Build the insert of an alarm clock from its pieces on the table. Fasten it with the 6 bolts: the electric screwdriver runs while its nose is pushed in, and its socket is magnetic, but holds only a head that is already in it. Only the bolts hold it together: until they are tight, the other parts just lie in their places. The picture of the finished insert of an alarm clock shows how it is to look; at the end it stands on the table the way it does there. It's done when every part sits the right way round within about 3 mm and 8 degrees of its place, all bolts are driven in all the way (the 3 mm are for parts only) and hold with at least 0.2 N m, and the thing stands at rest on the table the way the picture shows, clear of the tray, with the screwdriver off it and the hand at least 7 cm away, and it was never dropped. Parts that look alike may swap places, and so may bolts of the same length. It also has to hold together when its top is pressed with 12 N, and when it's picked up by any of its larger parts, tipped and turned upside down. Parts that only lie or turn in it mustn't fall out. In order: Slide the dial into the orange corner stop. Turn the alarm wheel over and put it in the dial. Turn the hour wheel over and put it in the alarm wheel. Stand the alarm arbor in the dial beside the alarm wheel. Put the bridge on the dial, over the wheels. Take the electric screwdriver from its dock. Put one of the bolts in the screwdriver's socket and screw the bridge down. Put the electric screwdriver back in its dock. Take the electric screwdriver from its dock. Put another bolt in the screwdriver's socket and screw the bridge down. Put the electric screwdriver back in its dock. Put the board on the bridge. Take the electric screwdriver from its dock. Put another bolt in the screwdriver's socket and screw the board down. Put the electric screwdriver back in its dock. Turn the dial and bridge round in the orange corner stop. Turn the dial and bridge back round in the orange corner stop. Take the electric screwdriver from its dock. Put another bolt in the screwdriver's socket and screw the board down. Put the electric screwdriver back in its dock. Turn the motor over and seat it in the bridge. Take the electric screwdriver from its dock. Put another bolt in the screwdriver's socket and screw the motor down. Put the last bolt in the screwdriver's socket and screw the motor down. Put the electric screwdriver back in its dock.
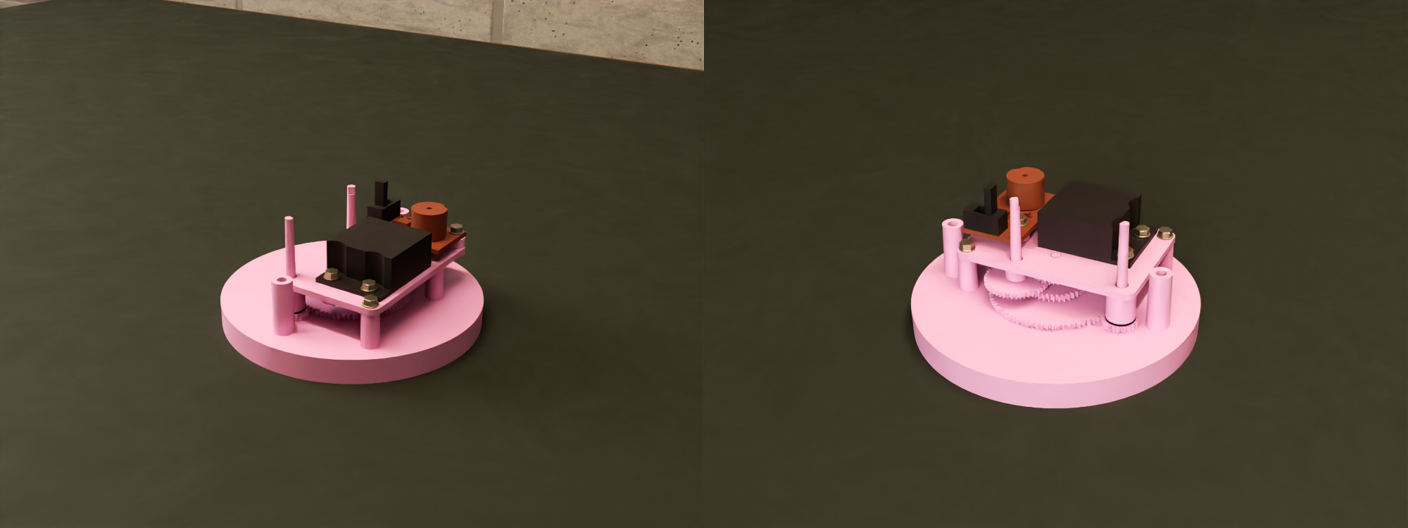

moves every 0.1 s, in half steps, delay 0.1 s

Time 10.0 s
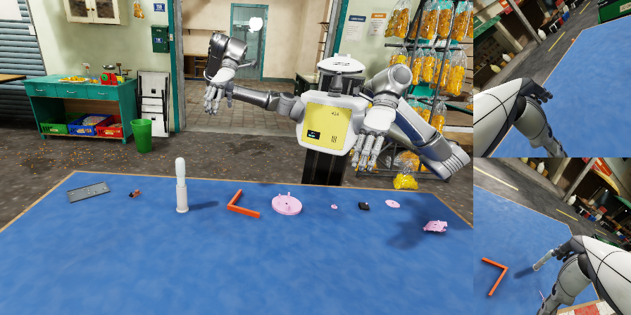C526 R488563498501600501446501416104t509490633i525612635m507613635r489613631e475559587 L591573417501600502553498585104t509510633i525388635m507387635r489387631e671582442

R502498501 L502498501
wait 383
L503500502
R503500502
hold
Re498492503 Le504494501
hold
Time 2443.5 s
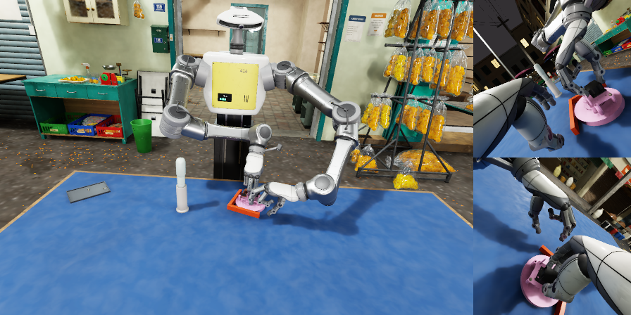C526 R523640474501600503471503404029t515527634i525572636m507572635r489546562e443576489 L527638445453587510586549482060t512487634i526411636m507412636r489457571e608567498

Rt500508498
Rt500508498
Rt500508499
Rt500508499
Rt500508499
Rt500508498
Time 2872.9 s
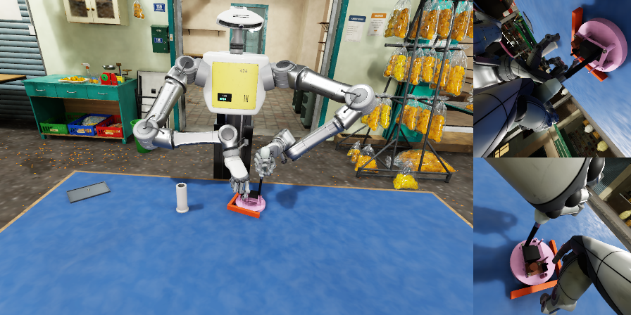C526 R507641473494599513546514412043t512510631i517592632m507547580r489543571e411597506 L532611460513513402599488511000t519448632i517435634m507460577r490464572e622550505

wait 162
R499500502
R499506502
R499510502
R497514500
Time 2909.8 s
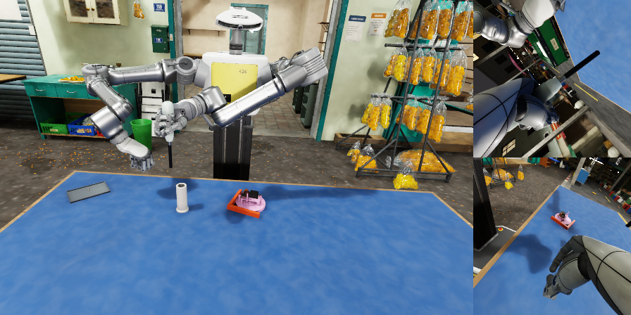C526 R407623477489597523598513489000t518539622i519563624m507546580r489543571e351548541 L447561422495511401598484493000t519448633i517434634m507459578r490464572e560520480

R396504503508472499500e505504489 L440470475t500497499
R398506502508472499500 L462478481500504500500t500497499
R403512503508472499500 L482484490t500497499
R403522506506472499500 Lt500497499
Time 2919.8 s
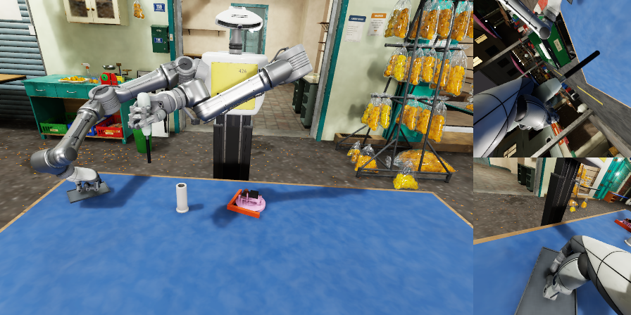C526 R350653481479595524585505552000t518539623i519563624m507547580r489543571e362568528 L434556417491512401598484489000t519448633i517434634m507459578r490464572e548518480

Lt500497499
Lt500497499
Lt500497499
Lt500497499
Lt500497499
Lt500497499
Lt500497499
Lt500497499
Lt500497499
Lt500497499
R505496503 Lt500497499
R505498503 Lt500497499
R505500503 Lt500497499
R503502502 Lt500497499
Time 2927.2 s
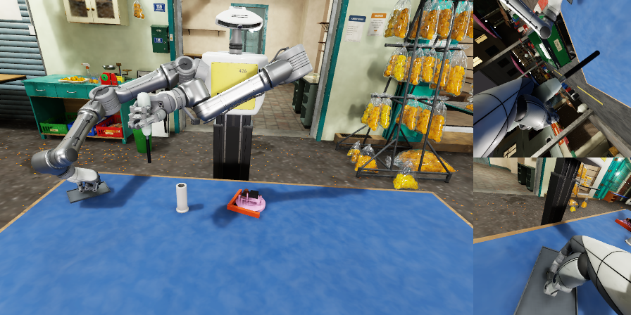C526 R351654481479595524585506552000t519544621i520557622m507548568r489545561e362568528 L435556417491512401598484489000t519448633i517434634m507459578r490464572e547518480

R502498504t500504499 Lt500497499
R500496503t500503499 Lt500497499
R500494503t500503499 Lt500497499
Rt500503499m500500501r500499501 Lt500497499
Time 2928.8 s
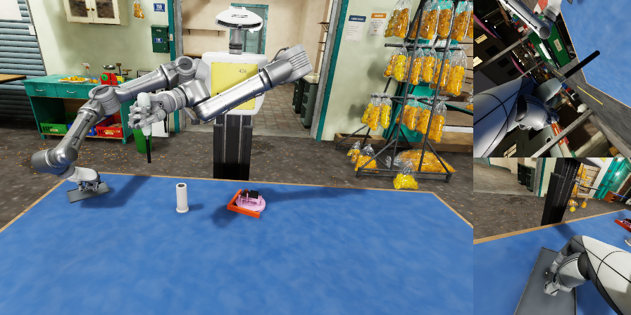C526 R351653481479595524585505552000t519545622i520556623m507548568r489547561e362568528 L435556417491512401598484489000t519448633i517434634m507459578r490464572e548518480

Rt500505498 Lt500497499
Rt500505498 Lt500497499
Rt500505498 Lt500497499
Rt500505498 Lt500497499
Rt500505498 Lt500497499
Rt500505498 Lt500497499
Rt500505498 Lt500497499
Rt500505498 Lt500497499
Rt500505498 Lt500497499
Rt500505498 Lt500497499
Rt500505498 Lt500497499
Rt500505498 Lt500497499
Rt500505498 Lt500497499
Rt500505498 Lt500497499
Rt500505498 Lt500497499
Rt500505498 Lt500497499
Rt500505498 Lt500497499
Rt500505498 Lt500497499
Rt500505498 Lt500497499
Rt500505498 Lt500497499
Rt500505498 Lt500497499
Rt500505498 Lt500497499
Rt500505498 Lt500497499
Rt500505498 Lt500497499
Rt500505498 Lt500497499
Rt500505498 Lt500497499
Rt500505498 Lt500497499
Rt500505498 Lt500497499
Rt500505498 Lt500497499
Rt500505498 Lt500497499
Rt500505498 Lt500497499
Rt500505498 Lt500497499
Rt500505498 Lt500497499
Rt500505498 Lt500497499
Rt500505498 Lt500497499
Rt500505498 Lt500497499
Rt500505498 Lt500497499
Rt500505498 Lt500497499
Rt500505498 Lt500497499
Rt500505498 Lt500497499
Rt500505498 Lt500497499
Rt500505498 Lt500497499
Rt500505498 Lt500497499
Rt500505498 Lt500497499
Rt500505498 Lt500497499
Rt500505498 Lt500497499
Rt500505498 Lt500497499
Rt500505498 Lt500497499
Rt500505498 Lt500497499
Rt500505498 Lt500497499
Rt500505498 Lt500497499
Rt500505498 Lt500497499
Rt500505498 Lt500497499
Rt500505498 Lt500497499
Rt500505498 Lt500497499
Rt500505498 Lt500497499
Rt500505498 Lt500497499
Rt500505498 Lt500497499
Rt500505498 Lt500497499
Rt500505498 Lt500497499
Rt500505498 Lt500497499
Rt500505498 Lt500497499
Rt500505498 Lt500497499
Rt500505498 Lt500497499
Rt500505498 Lt500497499
Rt500505498 Lt500497499
Rt500505498 Lt500497499
Rt500505498 Lt500497499
Rt500505498 Lt500497499
Rt500505498 Lt500497499
Rt500505498 Lt500497499
Rt500505498 Lt500497499
R503498502t500505498 Lt500497499
R503500502t500503499i500497499 Lt500497499
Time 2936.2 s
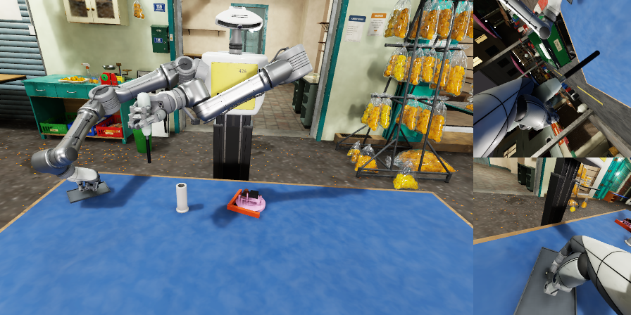C526 R351653481479595524585505552000t519545622i520556623m507548568r489547561e362568528 L435556417491512401598484489000t519448633i517434634m507459578r490464572e547518480

Rt500501500i500499500 Lt500497499
R500500503t500499500i500501500 Lt500497499
R499500504 Lt500497499
R498500506t500498500i500502500 Lt500497499
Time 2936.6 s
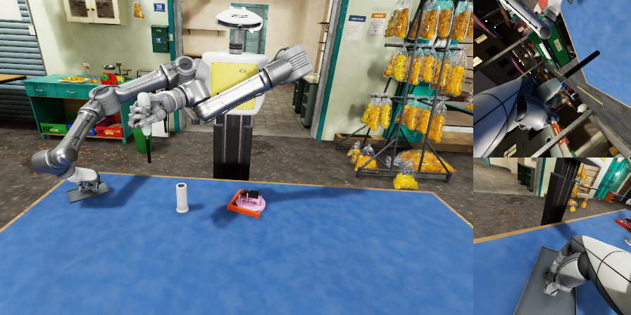C526 R351654481479595524585505552000t519544622i520557623m507548568r489547561e362568528 L435556417491512401598484489000t519448633i517434634m507459578r490464572e547518480

R500502507 Lt500497499
Rt499495500i499505500 Lt500497499
Rt499494501i499506501 Lt500497499
Rt499494501i499506501 Lt500497499
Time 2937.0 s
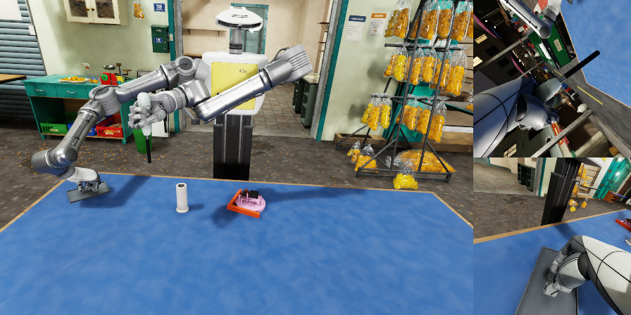C526 R351654481479595524585506552000t518543621i520559622m507548568r489547561e362568528 L435556417491512401598484489000t519448633i517434634m507459578r490464572e547518480

Rt499495501i499505501 Lt500497499
Ri499504501 Lt500497499
Rt499496501i499505502m500499509r501497509 Lt500497499
Rt500501500i500499501m500499511r501497510 Lt500497499
Rt500505499i500496499m500499506r500498505 Lt500497499
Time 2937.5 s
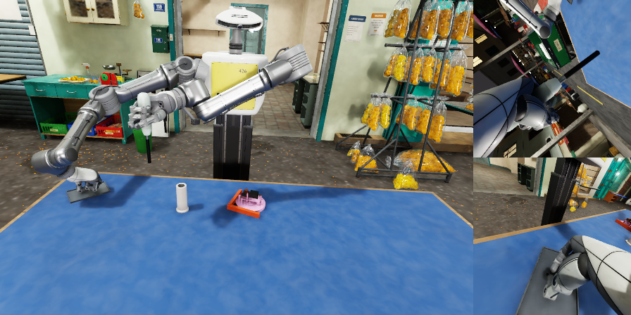C526 R351654481479595524585506552000t518539621i519562622m507548570r489546562e362568528 L435556417491512401598484489000t519448633i517434634m507459578r490464572e547518480

Rt500505499m500500497r500500497 Lt500497499
Rt500504499m500500497r500500497 Lt500497499
Rt500502500i500498500m500500497r500500497 Lt500497499
Rm500500497r500501497 Lt500497499
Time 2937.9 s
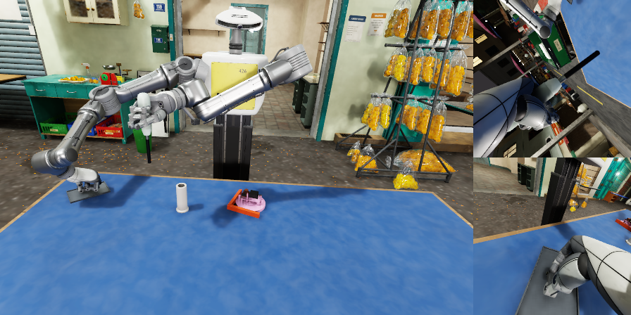C526 R350654481479595524585505552000t519543620i520558621m507547574r489544566e362568528 L434556417491512401598484489000t519448633i517434634m507459578r490464572e547518480

Ri500500501 Lt500497499
Rt500499501i500501501m500501498 Lt500497499
Rt499498501i499502501m500501500 Lt500497499
Rm500500502r500500502 Lt500497499
Ri499503501m500500503 Lt500497499
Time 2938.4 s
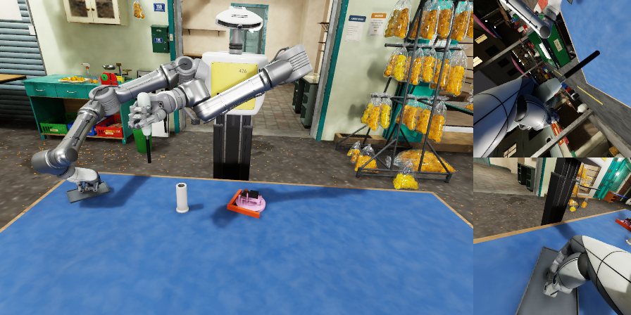C526 R351654482479595524585506552000t519543621i520558622m507548571r489545563e362568528 L435556417491512401598484489000t519448633i517434634m507459578r490464572e547518480

Rt499498501m500500504r500499503 Lt500497499
Ri499502502r500499503 Lt500497499
Rt499497501m500500503r500499503 Lt500497499
Ri499502502 Lt500497499
Rm500500502r500500502 Lt500497499
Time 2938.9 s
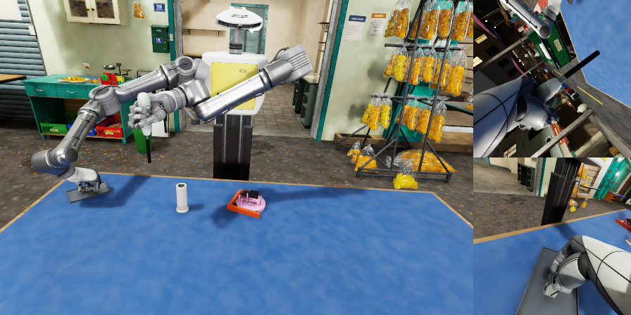C526 R351654482479595524585506552000t518542621i519559622m507547575r489544567e362568528 L435556417491512401598484489000t519448633i517434634m507459578r490464572e547518480

Rm500500502 Lt500497499
Lt500497499
Rr500500501 Lt500497499
Lt500497499
Rm499500501 Lt500497499
Lt500497499
Lt500497499
Lt500497499
Lt500497499
Lt500497499
Lt500497499
Lt500497499
Lt500497499
Lt500497499
Lt500497499
Lt500497499
Lt500497499
Lt500497499
Lt500497499
Lt500497499
Lt500497499
Lt500497499
Lt500497499
Lt500497499
Lt500497499
Lt500497499
Lt500497499
Lt500497499
Lt500497499
Lt500497499
Lt500497499
Lt500497499
Lt500497499
Lt500497499
Lt500497499
Lt500497499
Lt500497499
Lt500497499
Lt500497499
Lt500497499
Lt500497499
Lt500497499
Lt500497499
Lt500497499
Lt500497499
Lt500497499
Lt500497499
Lt500497499
Lt500497499
Lt500497499
Lt500497499
Lt500497499
Lt500497499
Lt500497499
Lt500497499
Lt500497499
Lt500497499
Lt500497499
Lt500497499
Lt500497499
Lt500497499
Lt500497499
Lt500497499
Lt500497499
Lt500497499
Lt500497499
Lt500497499
Lt500497499
Lt500497499
Lt500497499
Lt500497499
Lt500497499
Lt500497499
R503498502 Lt500497499
Lt500497499
R502496504 Lt500497499
R498496506 Lt500497499
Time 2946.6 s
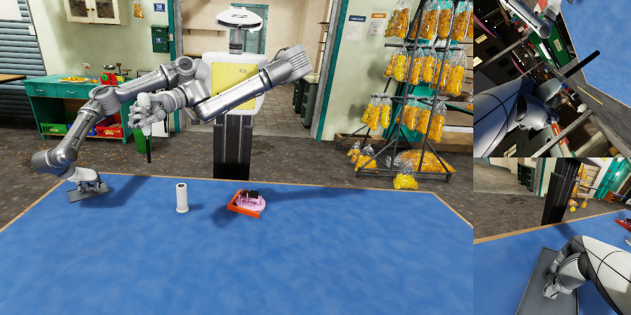C526 R351654482479595524585506552000t518541621i519559622m506547578r489544570e362568528 L434556417491512401598484489000t519448633i517434634m507459578r490464572e547518480

R498500506t500499501i500503501m500500502r500500502 Lt500497499
R501502506 Lt500497499
Ri500504502 Lt500497499
R502502504t500499501i499504502 Lt500497499
Lt500497499
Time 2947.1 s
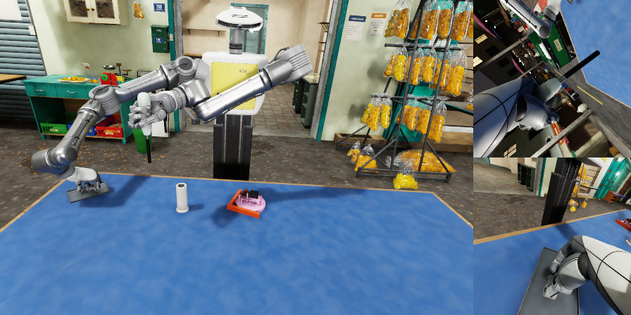C526 R350654482479595524585506552000t518540622i519561623m507547580r489544571e361568528 L435556417491512401598484489000t519448633i517434634m507459578r490464572e547518480

Ri498504502 Lt500497499
Rt499498501 Lt500497499
Lt500497499
Ri499505503 Lt500497499
Lt500497499
Ri498505503 Lt500497499
Rt499497501 Lt500497499
Ri498506503 Lt500497499
Lt500497499
Lt500497499
Lt500497499
Ri498507503 Lt500497499
Ri498507504 Lt500497499
Lt500497499
Ri498507504 Lt500497499
Ri498508504 Lt500497499
Lt500497499
Rt500499501 Lt500497499
Lt500497499
Lt500497499
Ri498508504 Lt500497499
Lt500497499
Ri498509504 Lt500497499
Lt500497499
Rt500500501 Lt500497499
Lt500497499
Lt500497499
Lt500497499
Lt500497499
Rt500499500 Lt500497499
Lt500497499
Lt500497499
Rt500500499 Lt500497499
Lt500497499
Lt500497499
Lt500497499
Lt500497499
Lt500497499
Lt500497499
Rt500501500i499502502 Lt500497499
Ri500499500 Lt500497499
R502506504t500504499i501496498m500500498r500500498 Lt500497499
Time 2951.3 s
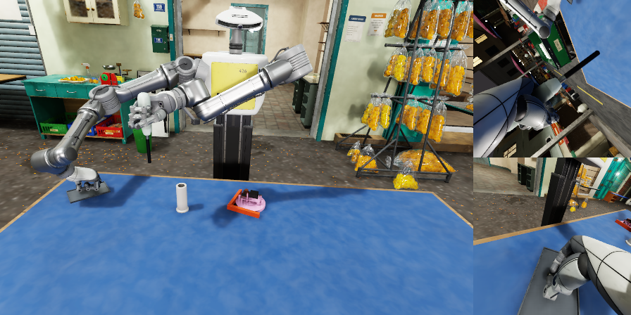C526 R350653482479595524585505552000t518539622i519562624m507547580r489544571e361568528 L435556417491512401598484489000t519448633i517434634m507459578r490464572e547518480

Rt500505499i501495498m500500496r500500497 Lt500497499
Rt500504499r500500497 Lt500497499
Rm500500497r500500497 Lt500497499
Rt500502500i500498500m500500497r500500497 Lt500497499
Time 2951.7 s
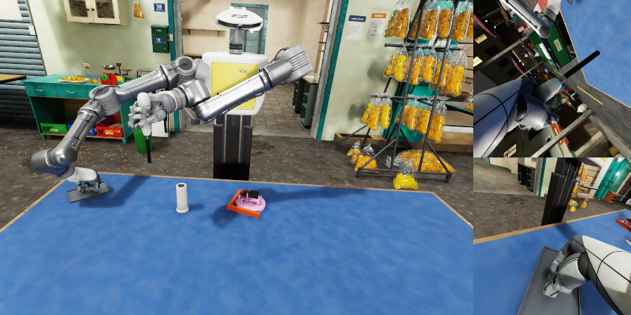C526 R350654482479595524585505552000t519543621i520558621m507547576r489544569e362568528 L435556417491512401598484489000t519448633i517434634m507459578r490464572e547518480

Rt500502500m500500497r500500497 Lt500497499
Rt500502500m500500497r500500497 Lt500497499
Rt500503500i500498500m500500497r500501497 Lt500497499
Rt500503500m500500497r500501497 Lt500497499
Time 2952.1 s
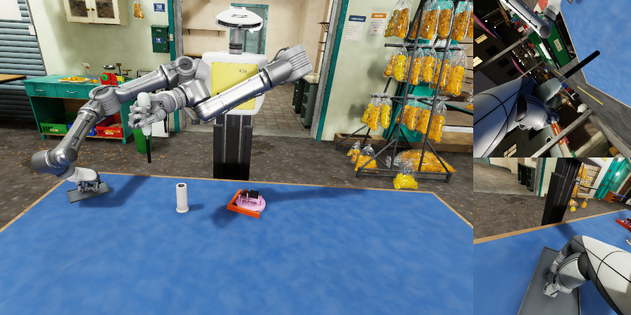C526 R350654482479595524585506552000t519543621i520556622m507547573r489544565e362568528 L435556417491512401598484489000t519448633i517434634m507459578r490464572e547518480

Rt500503500m500500497r500501497 Lt500497499
Rt500503499i501497499m500501498 Lt500497499
Rt500503499m500501498r500501498 Lt500497499
Rt500503499m500501499 Lt500497499
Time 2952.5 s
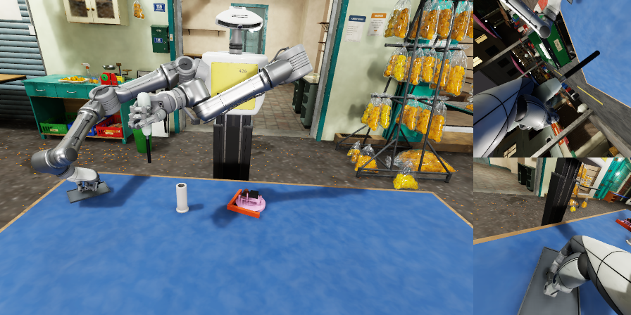C526 R350654482479595524585506552000t519543621i520556622m507547569r489545561e362568528 L435556417491512401598484489000t519448633i517434634m507459578r490464572e547518480

Rt500503499m500501499r500501499 Lt500497499
Rt500503499 Lt500497499
Lt500497499
R503500502 Lt500497499
R503498502 Lt500497499
R503496502 Lt500497499
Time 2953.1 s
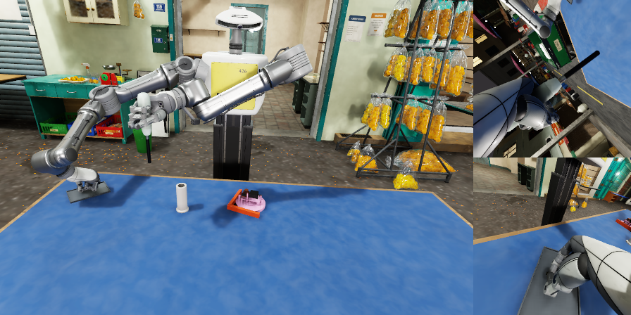C526 R350654482479595524585506552000t519543621i520556622m507549568r489546560e362568528 L435556417491512401598484489000t519448633i517434634m507459578r490464572e547518480

Rt500504499i500498499 Lt500497499
R503494502t500504499 Lt500497499
Rt500504499 Lt500497499
R502494504i500497499 Lt500497499
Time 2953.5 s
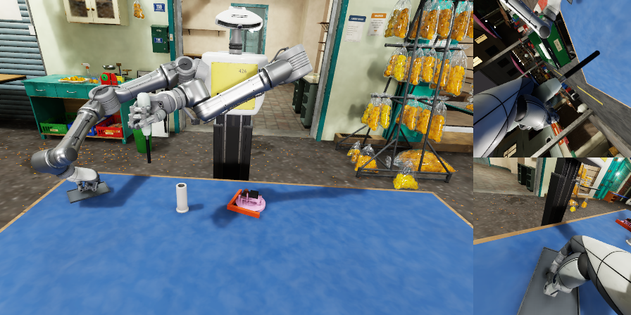C526 R350654482479595524585506552000t519544621i520556622m507549568r489546560e361568529 L435556417491512401598484489000t519448633i517434634m507459578r490464572e547518480

R502494504 Lt500497499
Lt500497499
Rt500504499 Lt500497499
Lt500497499
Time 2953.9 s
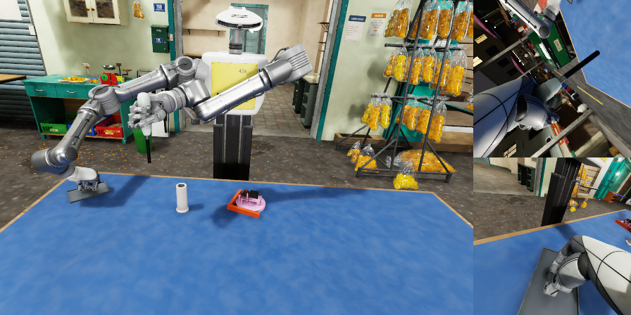C526 R350653482479595524585506552000t519544621i520556622m507549568r489546560e361568529 L435556417491512401598484489000t519448633i517434634m507459578r490464572e548518480

Ri501496498 Lt500497499
Rt500504498 Lt500497499
Ri501495498 Lt500497499
Lt500497499
